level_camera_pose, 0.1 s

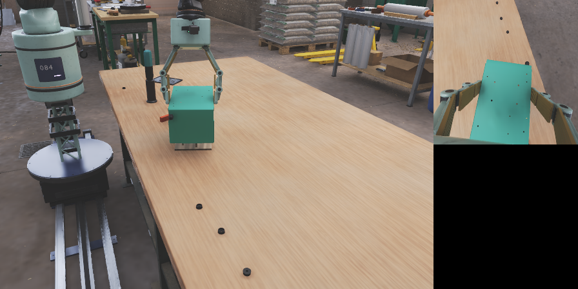R -78 373 1021, 0 95 -32, -100 -1 -3, 137. Base. Camera 538, 0 46 89, 100 0 0
R480593505500595468400499497137 B500500500

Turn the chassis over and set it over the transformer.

R480597505501595468400499497120
